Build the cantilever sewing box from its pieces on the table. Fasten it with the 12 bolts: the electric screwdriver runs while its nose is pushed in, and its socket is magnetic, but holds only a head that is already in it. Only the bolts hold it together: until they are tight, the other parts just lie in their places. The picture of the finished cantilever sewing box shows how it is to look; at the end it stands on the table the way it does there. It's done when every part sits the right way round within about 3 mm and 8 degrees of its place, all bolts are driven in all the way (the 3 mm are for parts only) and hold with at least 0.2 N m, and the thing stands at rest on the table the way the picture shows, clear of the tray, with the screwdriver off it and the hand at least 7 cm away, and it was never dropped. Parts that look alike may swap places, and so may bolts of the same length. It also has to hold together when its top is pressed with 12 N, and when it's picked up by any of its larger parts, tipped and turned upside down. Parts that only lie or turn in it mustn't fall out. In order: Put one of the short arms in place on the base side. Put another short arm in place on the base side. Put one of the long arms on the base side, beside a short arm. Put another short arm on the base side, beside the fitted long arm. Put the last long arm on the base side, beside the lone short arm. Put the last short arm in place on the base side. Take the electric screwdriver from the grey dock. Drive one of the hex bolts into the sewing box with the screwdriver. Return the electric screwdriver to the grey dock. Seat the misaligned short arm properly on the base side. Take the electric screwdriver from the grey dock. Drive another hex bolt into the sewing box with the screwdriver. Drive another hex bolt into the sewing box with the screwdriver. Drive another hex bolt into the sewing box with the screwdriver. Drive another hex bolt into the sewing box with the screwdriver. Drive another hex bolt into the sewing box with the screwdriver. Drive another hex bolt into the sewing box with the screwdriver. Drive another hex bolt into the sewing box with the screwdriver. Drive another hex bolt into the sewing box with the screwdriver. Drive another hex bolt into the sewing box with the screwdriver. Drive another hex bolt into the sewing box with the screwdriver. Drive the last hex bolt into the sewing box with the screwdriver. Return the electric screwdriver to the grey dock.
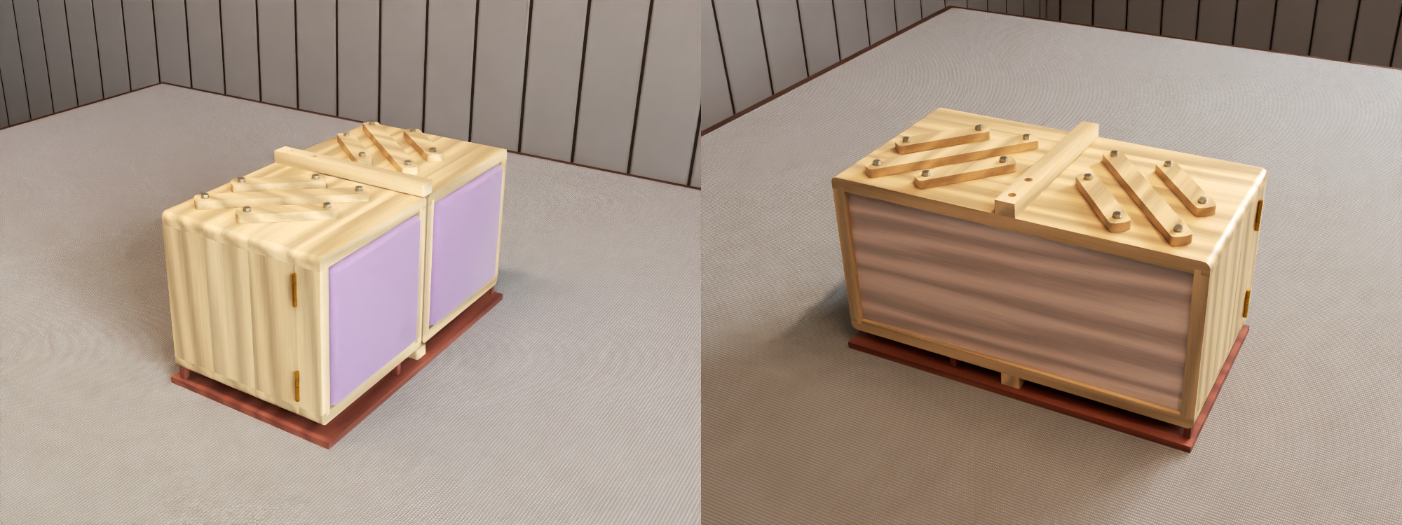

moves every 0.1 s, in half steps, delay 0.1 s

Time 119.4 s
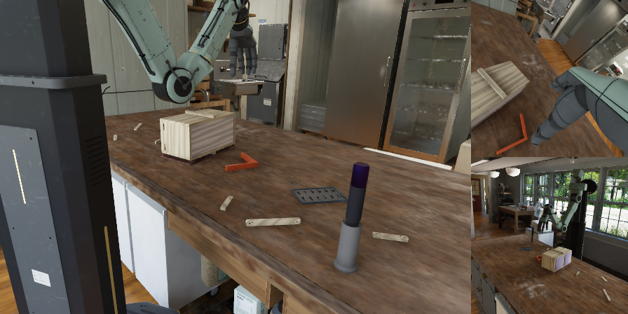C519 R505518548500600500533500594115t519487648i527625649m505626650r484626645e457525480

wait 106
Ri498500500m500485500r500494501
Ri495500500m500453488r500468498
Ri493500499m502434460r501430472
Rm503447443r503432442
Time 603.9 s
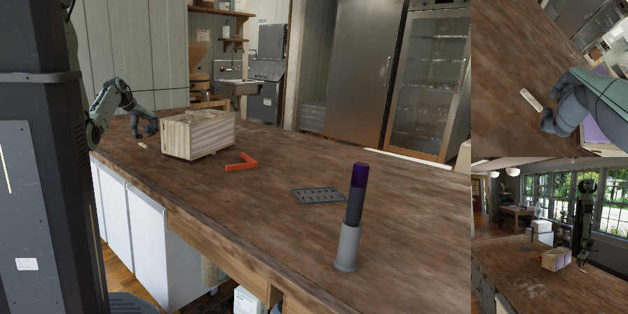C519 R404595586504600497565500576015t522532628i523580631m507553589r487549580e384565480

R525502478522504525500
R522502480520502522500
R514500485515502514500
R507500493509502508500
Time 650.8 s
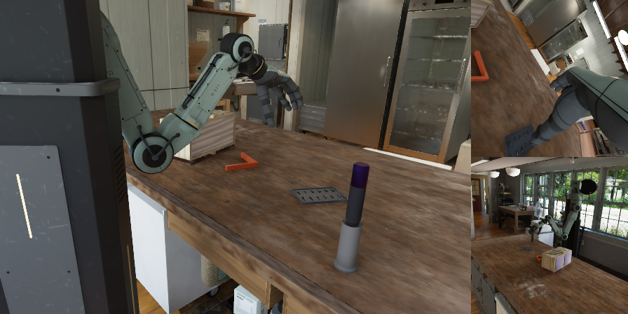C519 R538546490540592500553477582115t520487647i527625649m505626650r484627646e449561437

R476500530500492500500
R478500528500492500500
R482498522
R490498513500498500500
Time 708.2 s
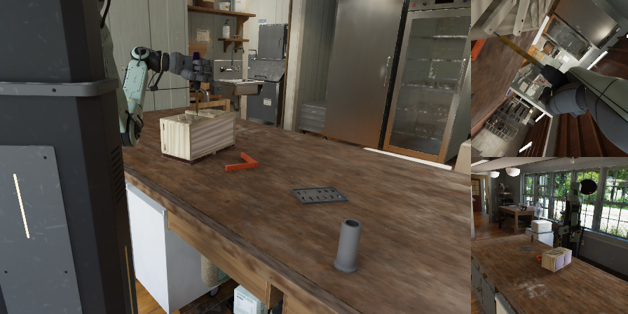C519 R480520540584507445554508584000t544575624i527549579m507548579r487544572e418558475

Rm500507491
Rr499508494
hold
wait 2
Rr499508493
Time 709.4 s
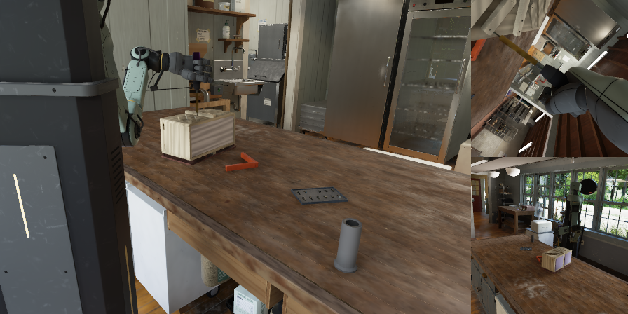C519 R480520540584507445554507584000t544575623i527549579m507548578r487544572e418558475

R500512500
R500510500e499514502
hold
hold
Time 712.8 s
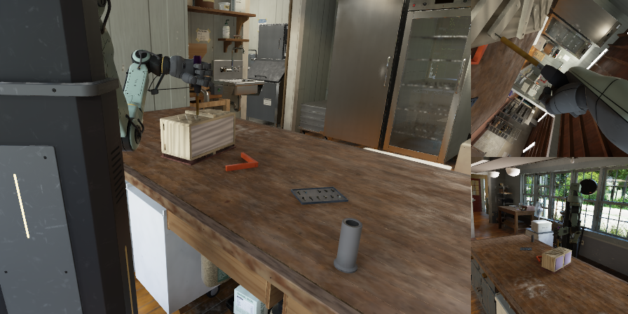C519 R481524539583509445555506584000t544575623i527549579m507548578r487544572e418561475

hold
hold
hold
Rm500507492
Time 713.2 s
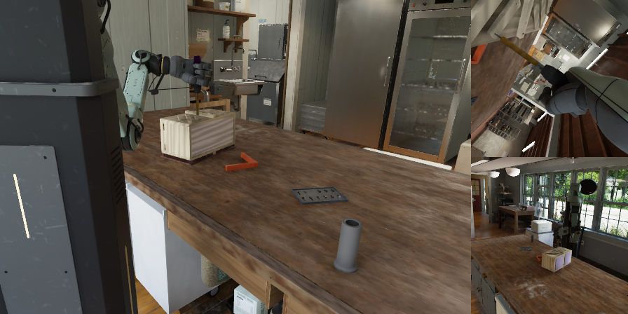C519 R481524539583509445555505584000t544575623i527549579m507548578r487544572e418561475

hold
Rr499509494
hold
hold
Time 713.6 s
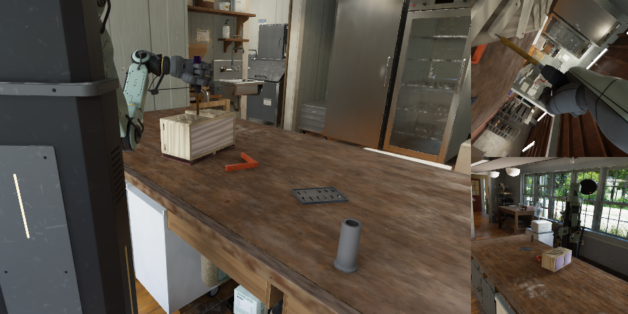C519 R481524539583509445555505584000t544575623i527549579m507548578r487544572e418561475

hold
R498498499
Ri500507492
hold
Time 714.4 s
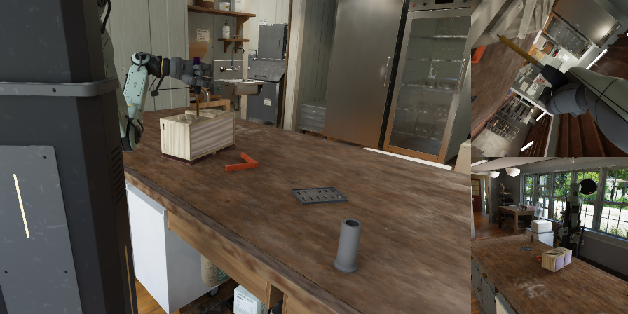C519 R481525540583507445555506583000t544575623i527549579m507548578r487544572e418562474

Ri501506491
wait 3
Rr499508493
R500500500497500501500
R499506502497500498500
R499510502497498498500
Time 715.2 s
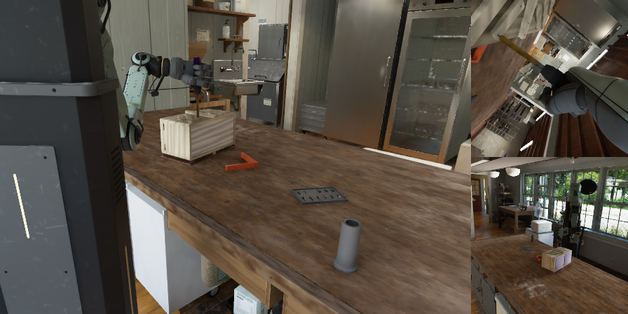C519 R481525540583506445555506583000t544575623i527549579m507548578r487544572e418561474

R500514500496498500500i502508491
R500516500494500499500i501506492
hold
R499512502
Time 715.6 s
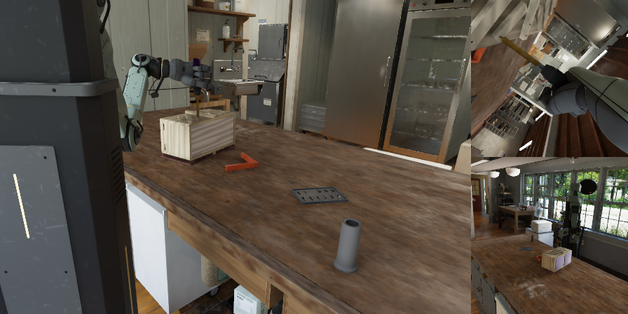C519 R480526540583506445555506583000t544575623i527549579m507548578r487544572e418562474

hold
R501500503499500502500
Rr500508493
R501504503
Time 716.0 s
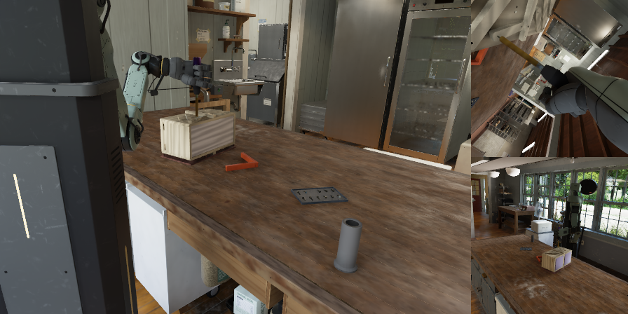C519 R480525540583510445554507584000t544575623i527548579m507548578r487544572e418561475

hold
R499504502499500497500
hold
hold
hold
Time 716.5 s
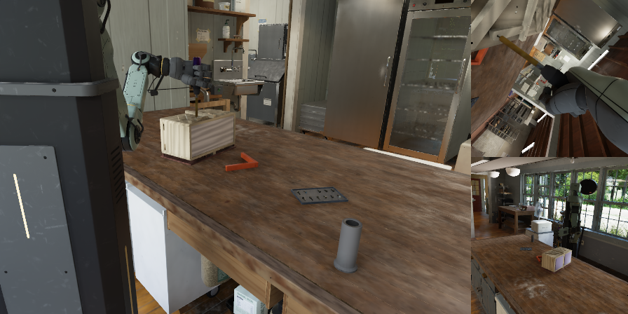C519 R480525540583509445554507584000t544575623i527548579m507548578r487544572e418561474

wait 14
Rr499509494
hold
hold
hold
R503508502498500496500
R506512501497500493500
Rr499508493
R500508500
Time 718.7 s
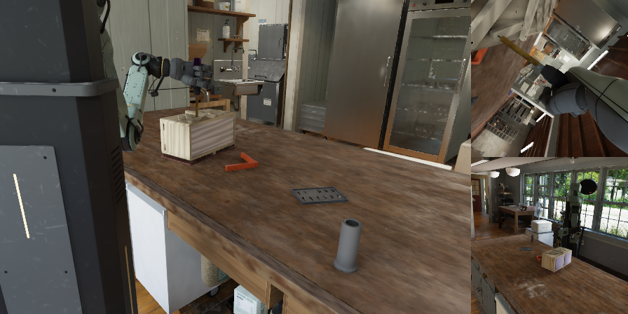C519 R481526540583507445554507584000t544575623i527548579m507548578r487544572e418562474

hold
R498508499i502507492
hold
R501508498
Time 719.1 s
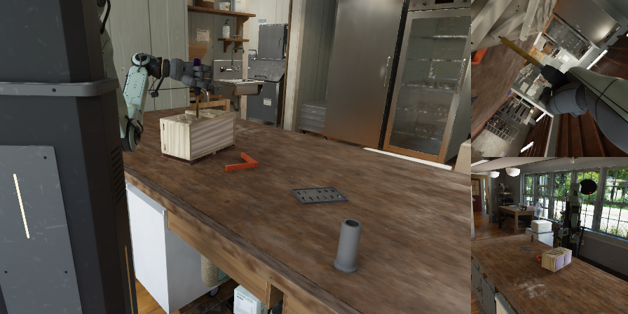C519 R481526540583508445554506584000t544575623i527548579m507548578r487544572e418562474

hold
Ri501507492
R502506501
R503506502
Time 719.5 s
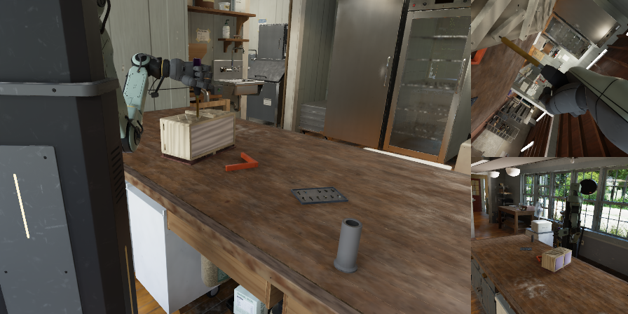C519 R481526539583508445555505584000t544575623i527549579m507548578r487544572e418562473

hold
R501508503
hold
hold
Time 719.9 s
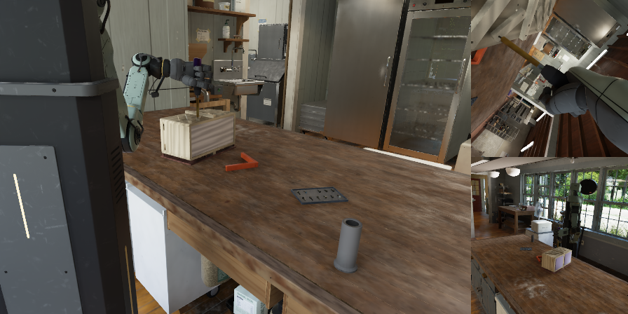C519 R481526540583508445554506584000t544575623i527549579m507548578r487544572e418562474

hold
hold
R500510500i500507492
hold
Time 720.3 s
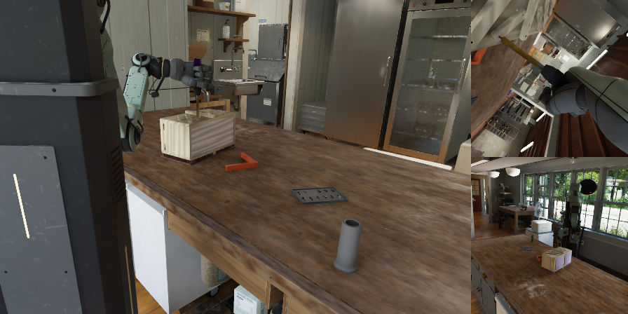C519 R481526540583508445554506584000t544575623i527549579m507548578r487544572e418562474

Rr500508493
hold
hold
R502510501
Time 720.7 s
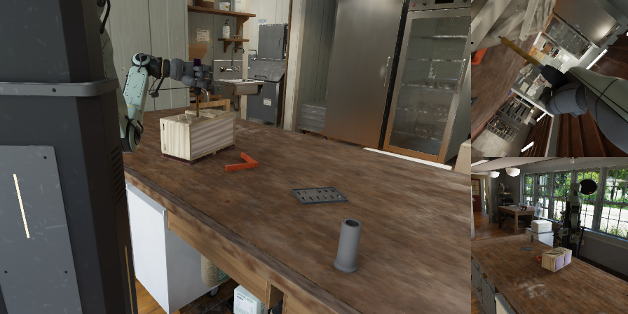C519 R481526540583508445554506584000t544575623i526549579m507548578r487544572e418562474

Ri501506491
hold
hold
hold
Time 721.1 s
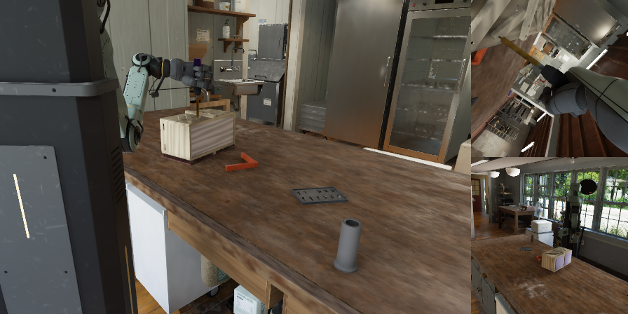C519 R481526540583508445554506584000t544575623i527548579m507548578r487544572e418562474

hold
R501510503i502507492
hold
hold
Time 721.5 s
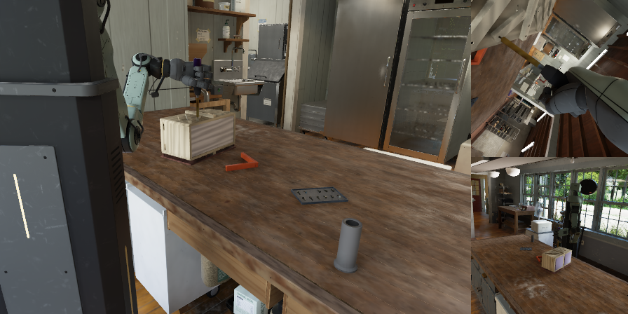C519 R481526540583508445554506584000t544575623i527548579m507548578r487544572e418562474

R499512502
hold
hold
hold
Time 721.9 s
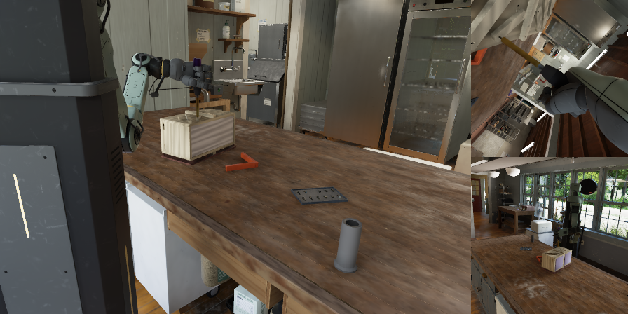C519 R481526540583508445554506584000t544575623i527548579m507548578r487544572e418562473

Ri501507492
hold
hold
R501514503r499509494
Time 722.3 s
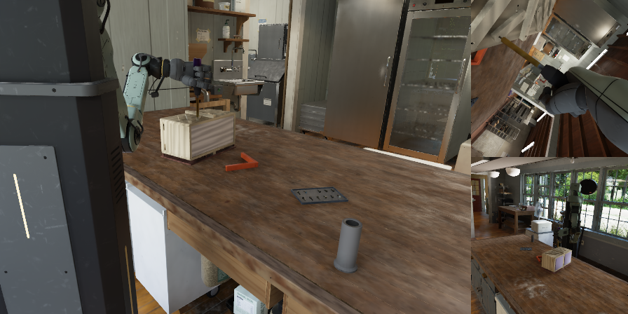C519 R481526540583508445554505584000t544575623i527549579m507548578r487544572e418562474

hold
hold
hold
R501514503i500507491
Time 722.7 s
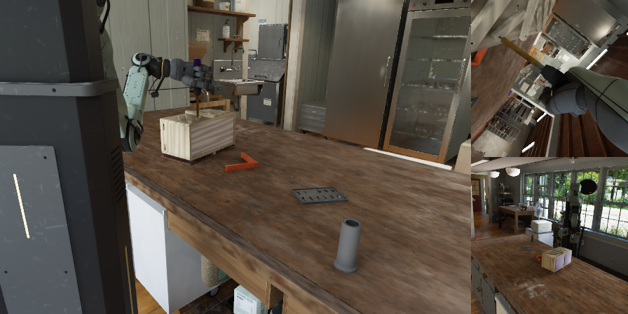C519 R481526539583509445554505584000t544575623i527549579m507548578r487544572e418562473

hold
R501516503
Rr499508493
hold
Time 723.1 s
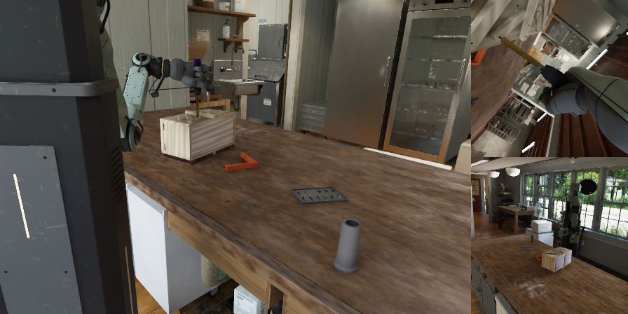C519 R481526539583509445554505584000t544575623i526549579m507548578r487544572e418562473

R501516503i501506491
hold
Rm501507491
hold
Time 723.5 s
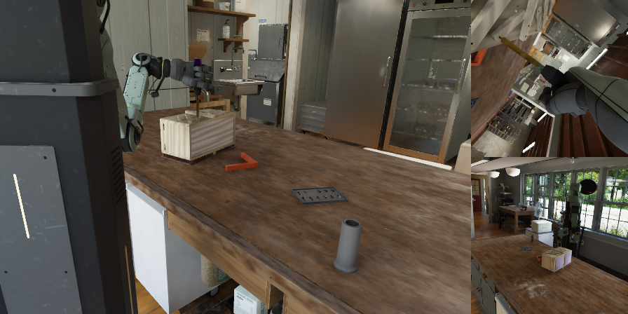C519 R481526539583509445554505584000t544575623i527548579m507548578r486544572e418562473

Ri502506491
hold
hold
hold
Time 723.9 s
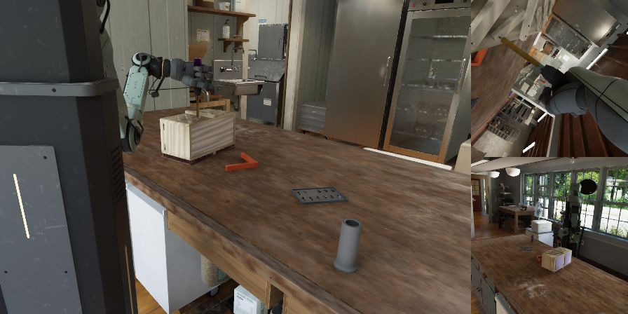C519 R481526539583510445554505584000t544575623i527548579m507548578r486544572e418562473

Ri501507492
Rr500509494
hold
hold
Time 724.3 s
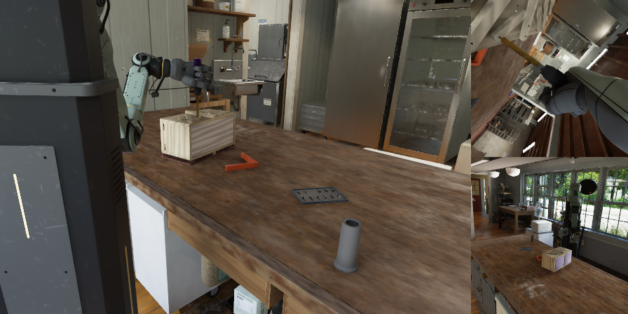C519 R481526539583509445554505584000t544575623i527548579m507548578r487544572e418562473

hold
hold
hold
hold
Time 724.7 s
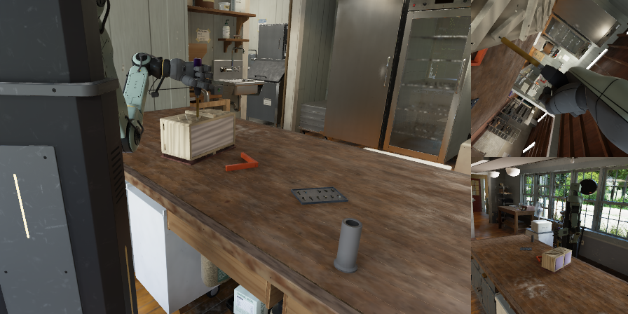C519 R481526539583509445554505584000t544575623i527548579m507548578r487544572e418562473

hold
hold
hold
hold
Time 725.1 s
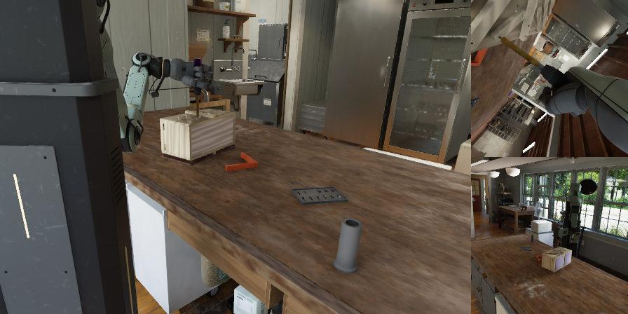C519 R481526539583510445554505584000t544575623i527548579m507548578r487544572e418562473

hold
Rm500507492
hold
hold
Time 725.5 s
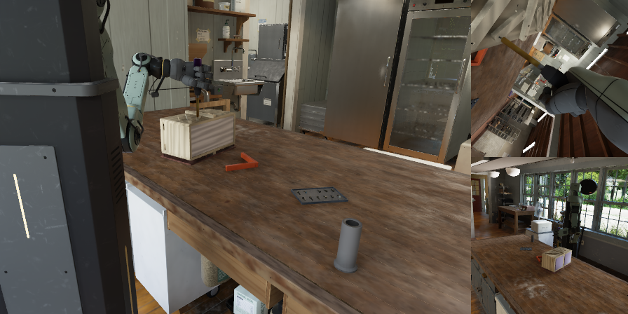C519 R481526539583509445554505584000t544575623i527548579m507548578r487544572e418562473

Ri500507492r499508493
hold
R501518503
R502520501
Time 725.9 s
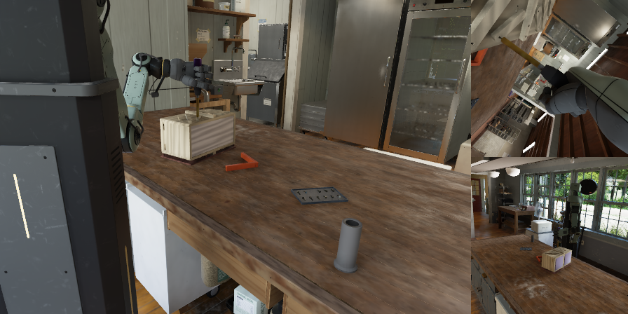C519 R481526539583509445554505584000t544575623i526549579m507548578r487544572e418562473

hold
hold
R502520504i501506491
hold
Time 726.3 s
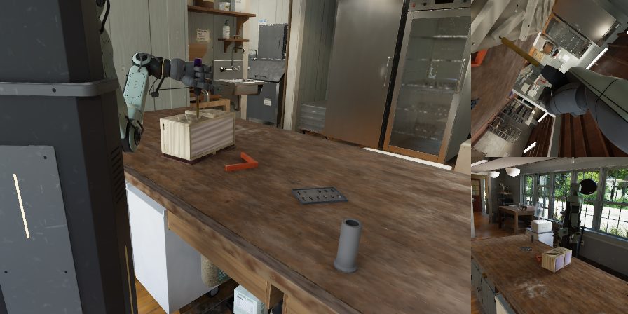C519 R481527539583510446554505584000t544576623i526549579m507548578r487544572e418562473

Ri502506491
Rm501507491
Rr499509494
hold
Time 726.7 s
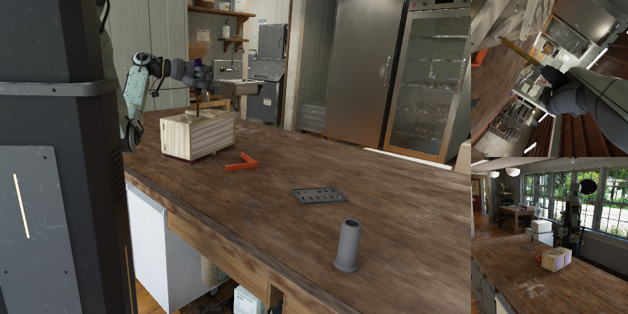C519 R482527539583511446554505584000t544575623i527548579m507548578r487544572e418562473

Ri501507492
hold
hold
hold
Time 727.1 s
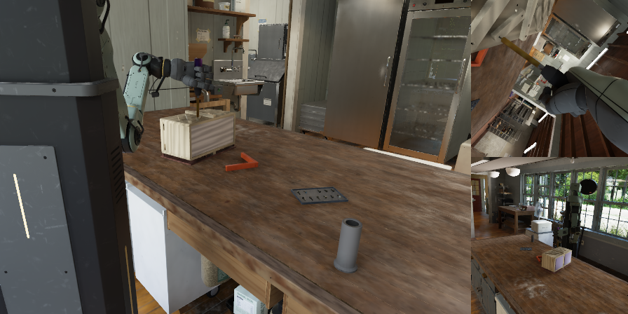C519 R482527539583511446554505584000t544575623i527548579m507548578r486544572e418562473

hold
hold
hold
Rr500509493
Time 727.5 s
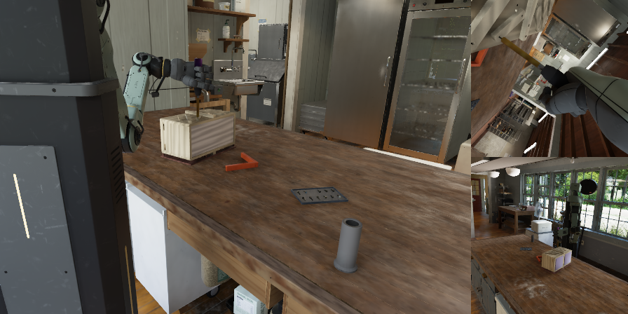C519 R482527539583511446554505584000t544575623i527548579m507548578r486544572e418562473

hold
hold
Rm500507491
hold
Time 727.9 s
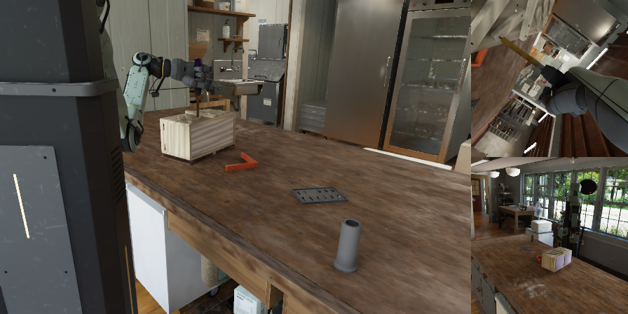C519 R482527539583511446554505584000t544575623i527548579m507548578r487544572e418562473

hold
hold
hold
hold
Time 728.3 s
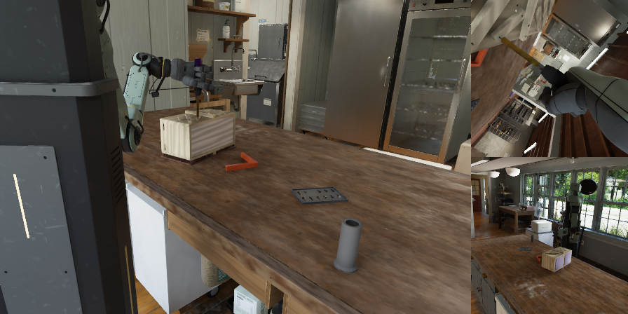C519 R482527539583511446554505584000t544575623i527548579m507548578r487544572e418562473

hold
hold
hold
hold
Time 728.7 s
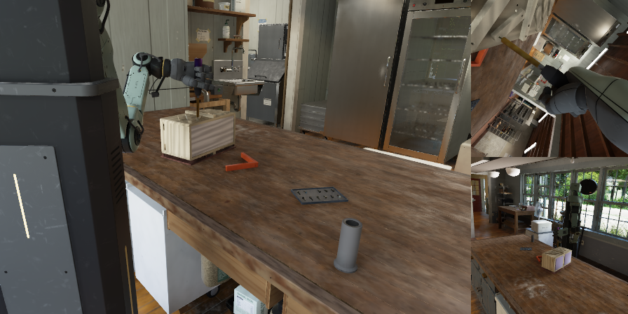C519 R482527539583511446554505584000t544575623i527548579m507548578r487544572e418562473

hold
Rm501507491r499509494
hold
hold
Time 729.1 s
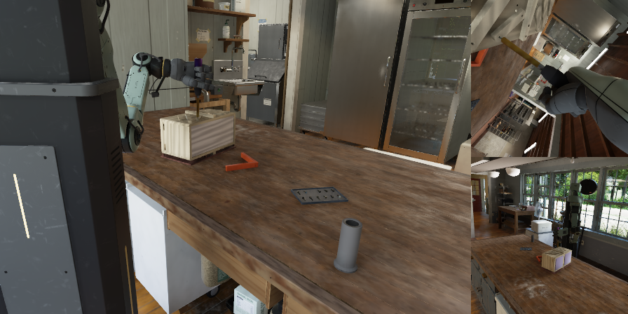C519 R482527539583511446554505584000t544575623i527548579m507548578r487544572e418562473

hold
hold
hold
hold
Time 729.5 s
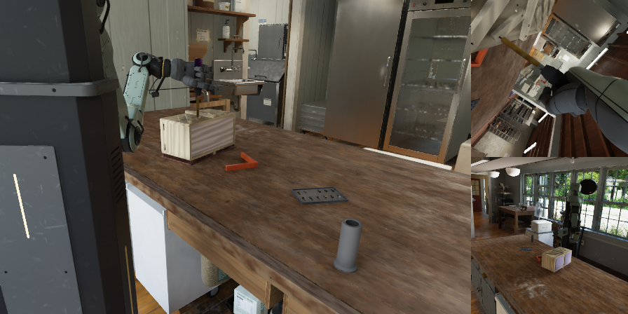C519 R482527539583511446554505584000t544575623i527548579m507548578r487544572e418562473

hold
hold
hold
hold
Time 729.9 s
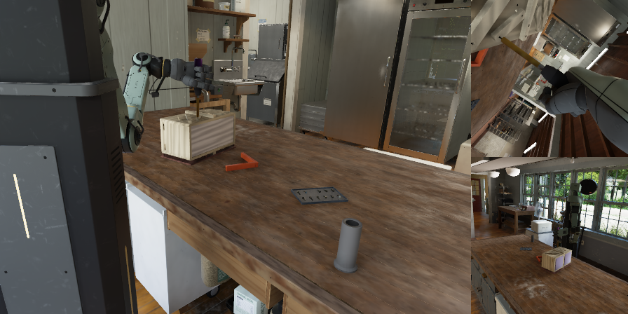C519 R482527539583511446554505584000t544575623i527548579m507548578r487544572e418562473

hold
Rr499508493
hold
hold
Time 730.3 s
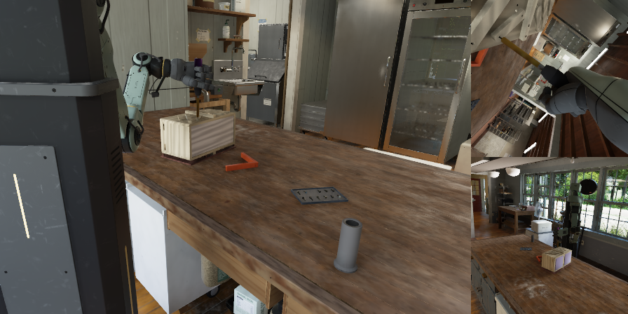C519 R482527539583511446554505584000t544575623i527548579m507548578r487544572e418562473

hold
hold
hold
hold
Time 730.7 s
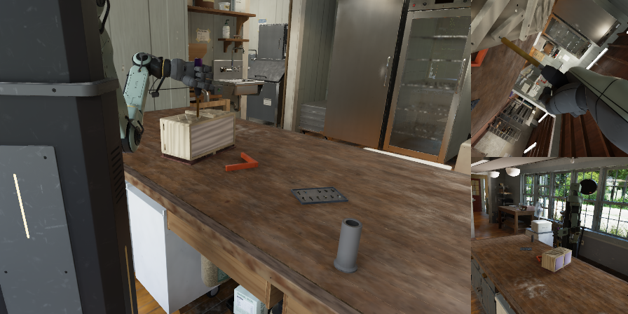C519 R482527539583511446554505584000t544575623i527548579m507548578r487544572e418562473

Rr500509494
hold
hold
hold
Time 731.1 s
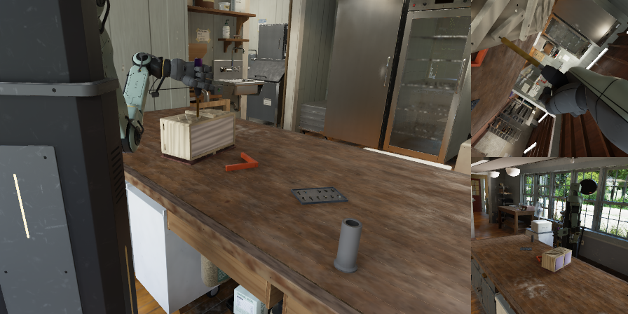C519 R482527539583511446554505584000t544575623i527548579m507548578r487544572e418562473

hold
hold
hold
hold
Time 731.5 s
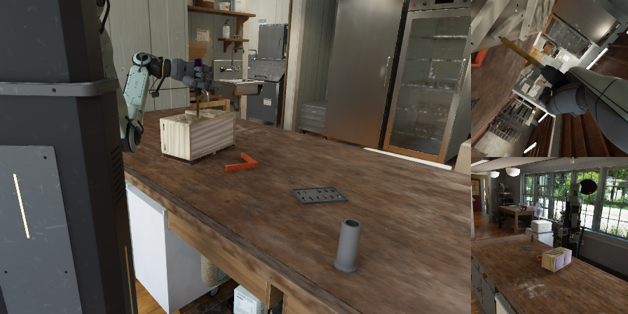C519 R482527539583511446554505584000t544575623i527548579m507548578r487544572e418562473

hold
hold
hold
hold
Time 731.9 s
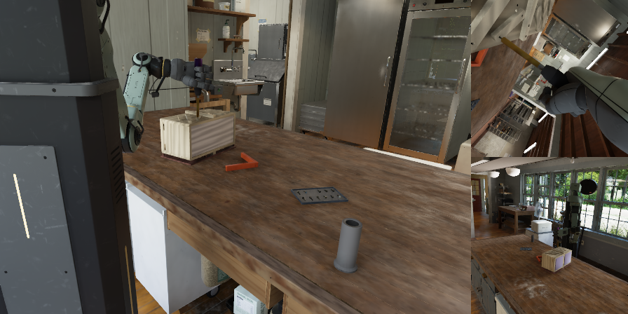C519 R482527539583511446554505584000t544575623i527548579m507548578r487544572e418562473

Ri500507492
hold
hold
Rr499508493
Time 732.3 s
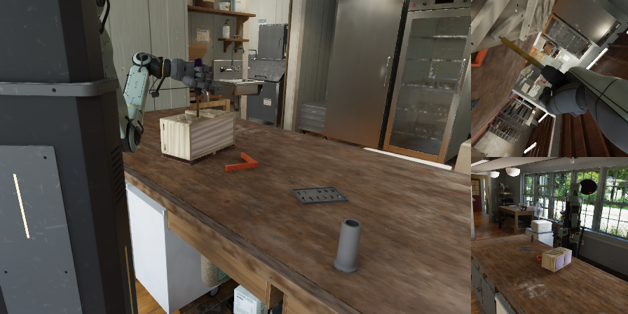C519 R482527539583511446554505584000t544576623i526549579m507548578r487544572e418562473

hold
Ri501507492
hold
hold
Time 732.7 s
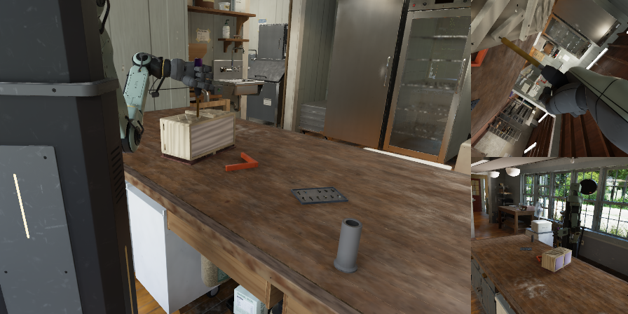C519 R482527539583511446554505584000t544576623i526549579m507548578r487544572e418562473

hold
Ri502506492
hold
hold
